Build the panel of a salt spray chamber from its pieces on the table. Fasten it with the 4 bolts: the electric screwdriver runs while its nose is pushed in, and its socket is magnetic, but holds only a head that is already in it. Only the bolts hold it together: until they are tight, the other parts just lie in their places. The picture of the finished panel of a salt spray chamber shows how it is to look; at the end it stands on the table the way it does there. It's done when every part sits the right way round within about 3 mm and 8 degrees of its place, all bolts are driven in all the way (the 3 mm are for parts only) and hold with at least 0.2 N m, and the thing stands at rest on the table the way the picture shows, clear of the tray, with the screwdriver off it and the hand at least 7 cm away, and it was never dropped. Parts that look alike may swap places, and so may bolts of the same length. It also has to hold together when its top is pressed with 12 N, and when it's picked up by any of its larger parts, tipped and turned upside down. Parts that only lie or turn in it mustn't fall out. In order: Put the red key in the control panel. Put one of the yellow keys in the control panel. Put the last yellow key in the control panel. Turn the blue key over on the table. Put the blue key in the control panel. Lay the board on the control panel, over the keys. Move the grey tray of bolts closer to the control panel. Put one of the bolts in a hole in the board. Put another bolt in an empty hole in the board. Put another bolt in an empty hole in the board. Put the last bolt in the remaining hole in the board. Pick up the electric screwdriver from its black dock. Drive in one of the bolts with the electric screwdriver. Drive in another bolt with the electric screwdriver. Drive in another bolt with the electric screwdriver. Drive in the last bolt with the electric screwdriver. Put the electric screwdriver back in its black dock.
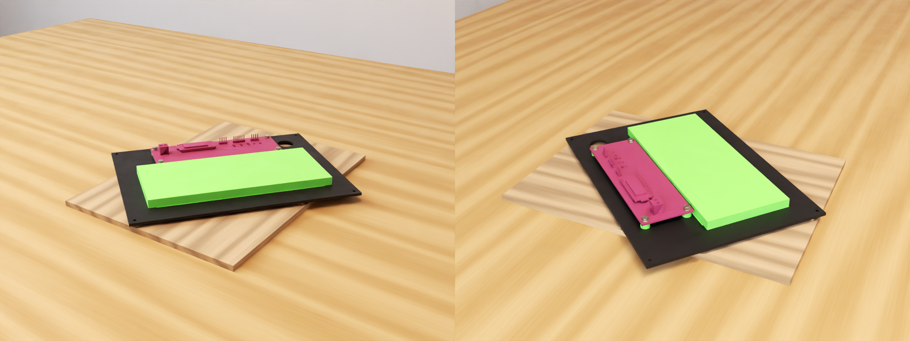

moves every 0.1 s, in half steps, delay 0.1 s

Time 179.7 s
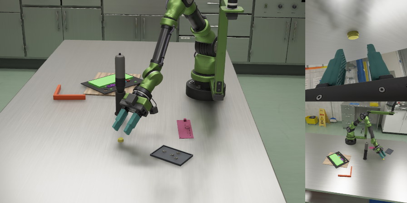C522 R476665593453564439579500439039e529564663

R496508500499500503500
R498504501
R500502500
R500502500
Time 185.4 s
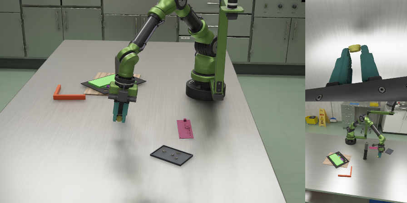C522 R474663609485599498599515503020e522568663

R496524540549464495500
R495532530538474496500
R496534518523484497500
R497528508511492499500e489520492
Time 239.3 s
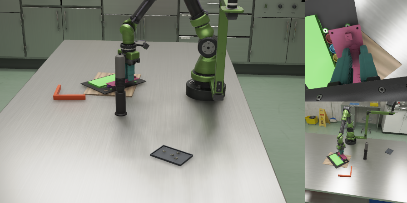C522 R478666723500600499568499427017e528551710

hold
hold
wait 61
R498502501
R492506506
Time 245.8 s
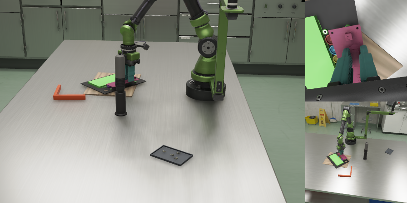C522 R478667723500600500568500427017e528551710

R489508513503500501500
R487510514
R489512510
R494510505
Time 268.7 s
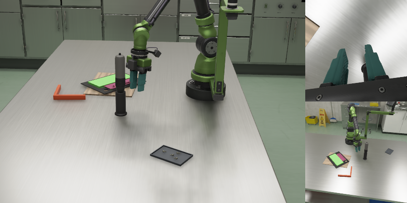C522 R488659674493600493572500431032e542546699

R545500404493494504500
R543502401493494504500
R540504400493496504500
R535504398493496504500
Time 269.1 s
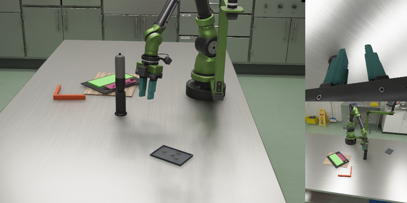C522 R499659650489599489575500434032e543546694

R531506398493496504500
R527506396494496505500
R525506397493496504500
R523506398493496504500
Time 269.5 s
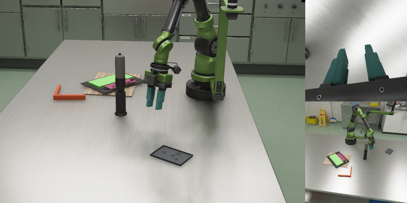C522 R505660627486598484577500436032e540549684

R521506397493496504500
R521506397495496503500e484532443
R521506397495496503500e472538447
R522508394e468544447
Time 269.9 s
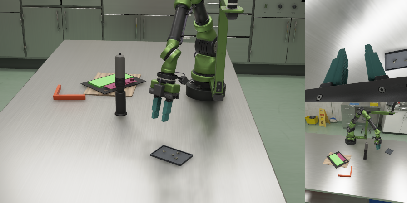C522 R510662605485597480579500439032e538555672

R520514395495498503500e466552443
R517518403495496503500e469556444
R513524421e473554453
R510526441496498502500e476548463
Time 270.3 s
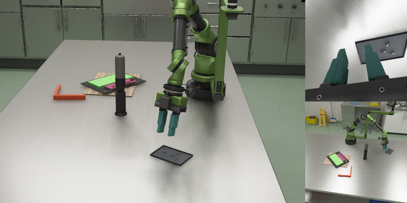C522 R514665583484596477580499440032e530566660

R506524468
R501518488496498502500e489516492
hold
hold
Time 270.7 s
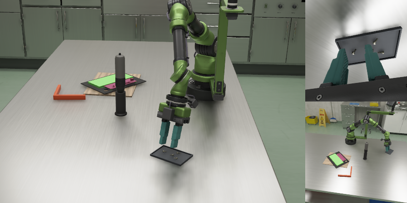C522 R515669574483595475581499441032e527573655

hold
hold
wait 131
R503508501
R505520502
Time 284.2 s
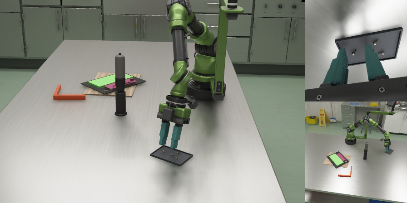C522 R515670575483595475581499442032e526573655

R507520510
R508510523
R510502533
R513504543
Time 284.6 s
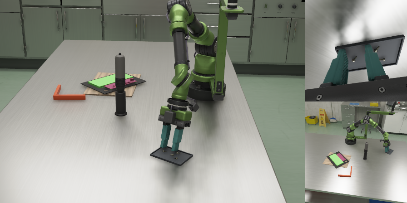C522 R517673576482595474581499442032e527573655

R519508549
R514506545
R511500539
R510500537
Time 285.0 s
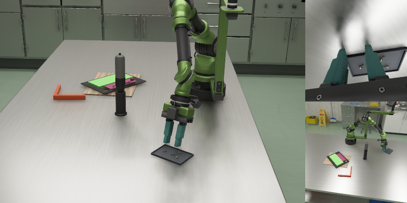C522 R519673585482595474581499442032e529568659

R510500537
R510500537
R510500537
R512500536
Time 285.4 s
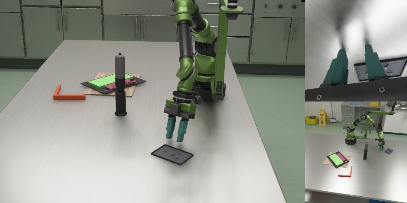C522 R522673592483595474581499442032e531563663

R513500538
R513500538
R510500537
R510500537
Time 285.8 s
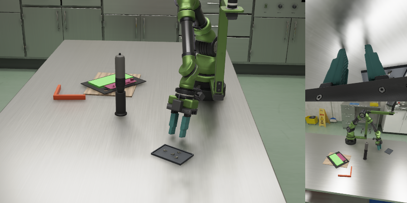C522 R525673601483595474581499442032e534559667

R510500537
R512500536
R510502537
R510500537
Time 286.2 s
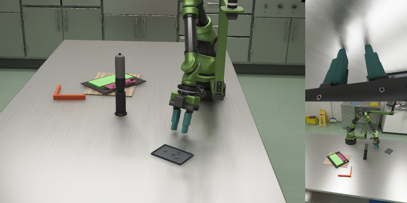C522 R527673608483595474581499442032e538556670

R509500531
R507500521
R504500512
hold
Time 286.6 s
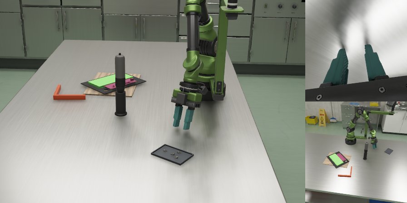C522 R529673615483595474581499442032e541553673

R500494500
R498484496
R497476495
R498472496
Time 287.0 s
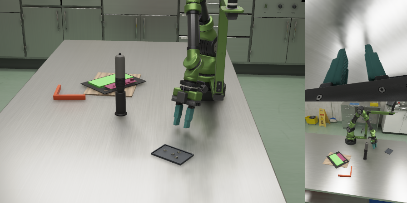C522 R529672616483595475581499441032e541552675

R500478500
R500490500
hold
hold
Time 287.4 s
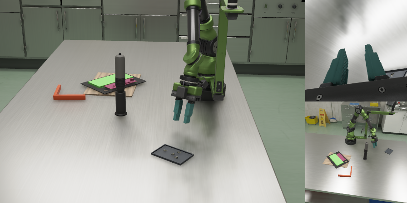C522 R529667616483595475581499441032e541551678

hold
Re531496491
hold
hold
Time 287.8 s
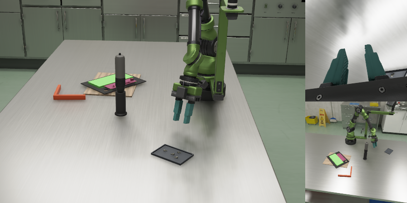C522 R529667616483595475581499441032e543551677

hold
hold
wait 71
R499498498502508499540
R496494488505526497540e491506491
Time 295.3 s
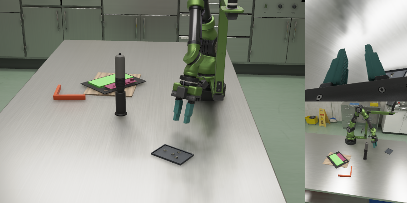C522 R529667616483595475581499441032e545550677

R493490474506544495540e476514481
R490492458507556492540e463526467
R487496444506562490540e454538454
R485500431506562490540e454548445
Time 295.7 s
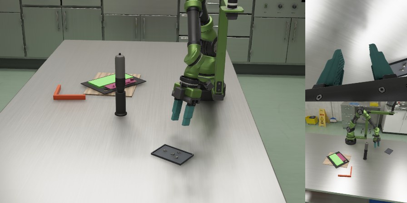C522 R527665609481597486556499417053e540553673

R483502423506562490533e457556439
R483502416503560489500e461566437
R482502413501560488500e460574440
R483504414500562487500e465578442
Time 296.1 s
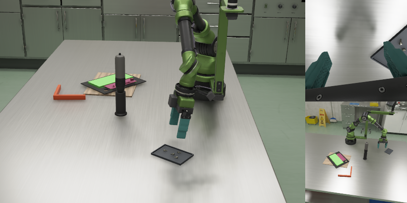C522 R523666592485599498513500401093e530565660

R484506421498562488500e476578445
R485508429496560488500e482574453
R488510438495558491500e487568462
R492510455495552491500e489556474
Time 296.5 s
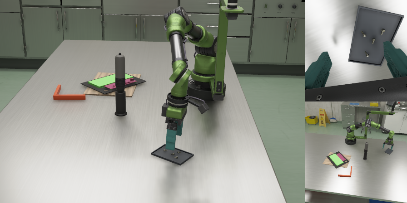C522 R520667577494600503473501404093e524582649

R494510467495544494500
R494510480495532496500
R497510490496520497500
R500506496497510499500
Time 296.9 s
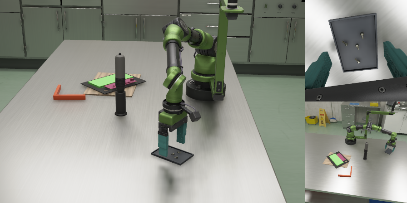C522 R519669570500600501443501418093e523591644

R501504497499504498500
hold
hold
hold
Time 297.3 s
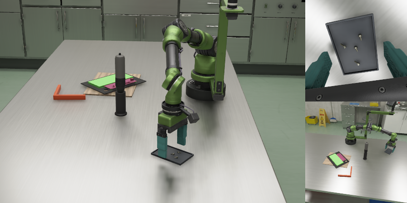C522 R519670569501600500439501421093e523592644

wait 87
R500502500500500500496
R501512502
R501524502
R500522500
R502514499500500500497
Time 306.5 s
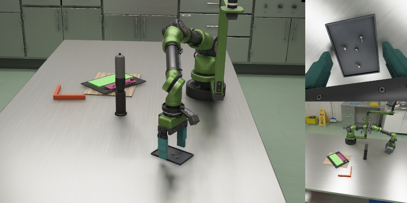C522 R519672569501600500439501421089e523593644

R502508499
R500504500500500500497
hold
R500500500500500500497
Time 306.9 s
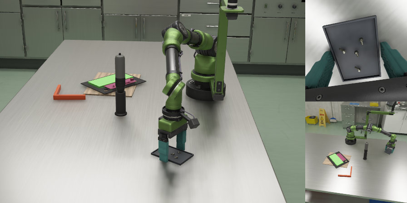C522 R519675569501600500439501421083e523594643

hold
R500500500500500500497
hold
R500500500500500500497
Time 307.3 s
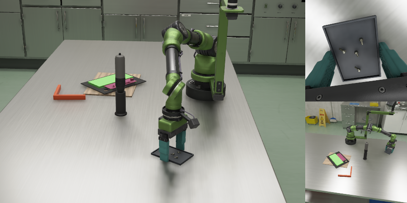C522 R519675569501600500439501421078e523594643

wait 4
R500500500500500500497
hold
Re537476490
hold
hold
hold
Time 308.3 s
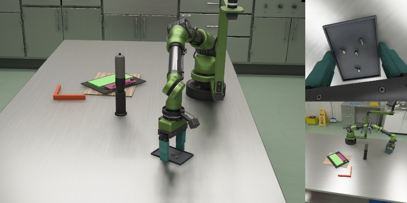C522 R519675569501600500439501421078e527591642

R500500500500500500497
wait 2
R500498500
R499492503
R499486507
R500480518
R501476529
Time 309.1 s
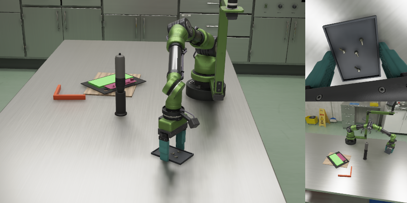C522 R519675570501600500439501421078e527590643

R501470545
R502470560
R503474571
R503478580
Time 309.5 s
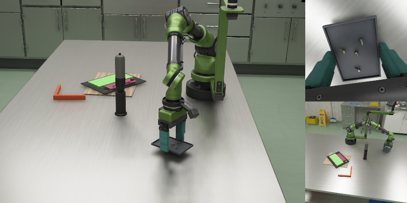C522 R519670579501600500439500421078e525580650

R503478584500498500500
R501480585500496500500
R501482585502496499500
R499484584502496499500
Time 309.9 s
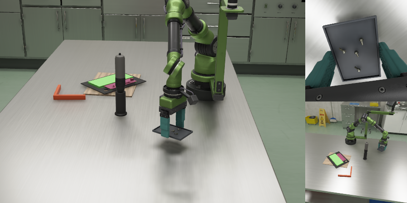C522 R520666597501600499440500420078e525567663

R496484583501494502500
R492486585501492502500
R490488584502492499500
R485490584502492499500
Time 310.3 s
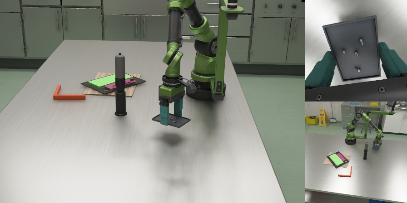C522 R520664615500600499444499417078e528557675

R483490583502492499500
R481492584500492500500
R477492582500492500500
R474494581502490499500
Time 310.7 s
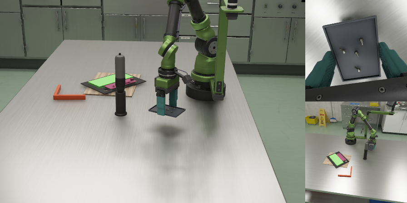C522 R517663631501600499448500414078e532551687

R472494580502490499500
R472496580501490502500
R472496580501490502500
R473496582502492499500
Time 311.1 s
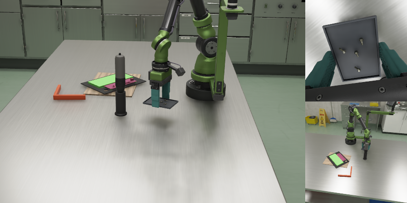C522 R511663651500600499456499410078e537547696

R470494581500492500500
R470494581500490500500
R472496580500488500500
R472496580502488499500
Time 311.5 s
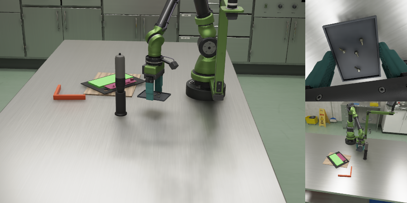C522 R505663669500600499462499408078e542546702

R472494580503488501500
R473494582501490502500
R477496582500490500500
R480496583500488500500
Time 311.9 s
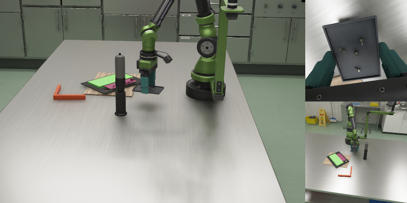C522 R499663687500600499470499405078e544545706

R483496583500488500500
R485494584502490499500
R490494584502490499500
R492496585501490502500
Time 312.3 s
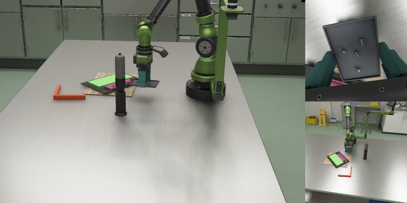C522 R496663703500600499477499403078e544545710

R493496587501490502500
R492494585500490500500
R492496585500490500500
R490498584500490500500
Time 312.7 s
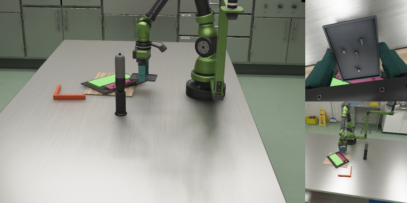C522 R494663721500600499485499401078e544546715

R487498583502490499500
R483498583502490499500
R480500583501492502500
R480500583501494502500
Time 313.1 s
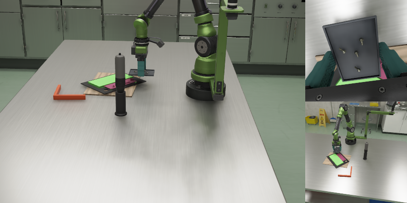C522 R492664742501600499493499400078e540548723

R477500582500494500500
R473502582500492500500
R470504581
R469502579503494501500
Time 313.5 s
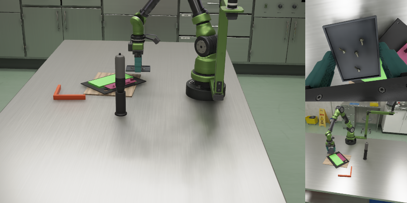C522 R487665760500600499499499400078e535553733

R471502578503494501500
R469504579500496500500
R470506581500498500500
R469506579501498502500
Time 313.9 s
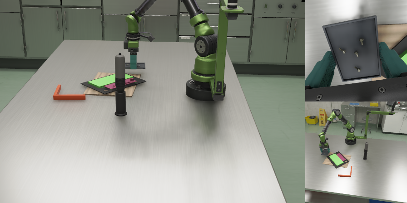C522 R481667777500600499503499400078e530560743

R471506574501498502500
R473506566
R480508553
R485508540
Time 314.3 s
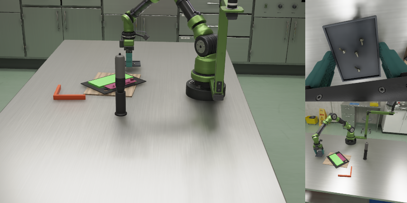C522 R475670793500600499504499400078e525570752

R489508526
R490506516
R496504509
R498502505
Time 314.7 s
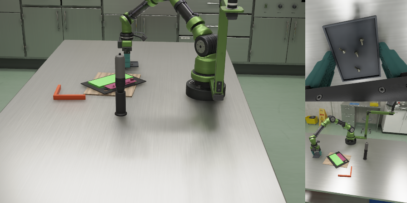C522 R473673799500600499504499400078e523576755

R499500503
R498498501
R498498501
hold
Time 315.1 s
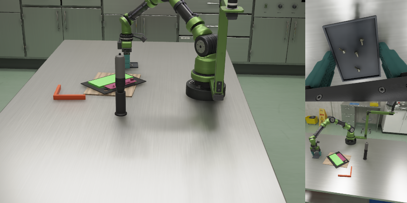C522 R473674800500600500504500400078e522577756

hold
hold
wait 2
Re459496460
hold
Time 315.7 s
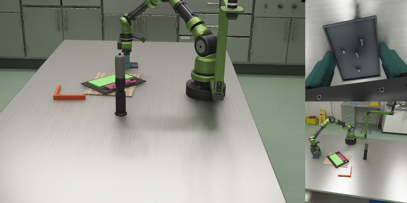C522 R473675800500600500504500400078e522577756

R500494500500500500497
hold
hold
hold
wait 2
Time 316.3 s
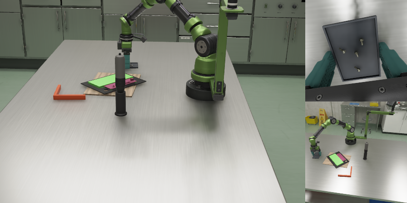C522 R473675800500600500504500400078e517577751

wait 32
R500496500
hold
R500496500500500500514
R500502500500500500511
hold
hold
hold
hold
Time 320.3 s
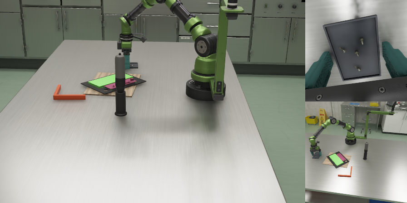C522 R472675800500600500504500400089e517577751

hold
hold
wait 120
R502492499500500504500
R503474496498498514500
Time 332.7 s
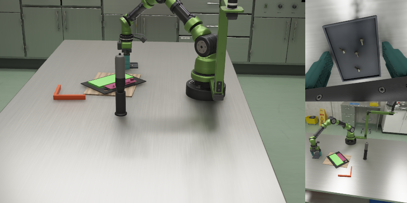C522 R473675800500600500504500400089e517577751

R504462495498496526500
R512462492497496538500
R516470492497496538460e567458503
R516478492498496526460
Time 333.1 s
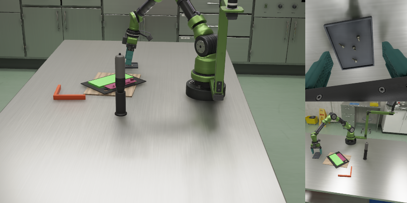C522 R474668799482598499506500400089e527569751

R514486493498496517460
R511490494498498510460e516488496
R507494496498500505460
R504496498499500503462e498494492
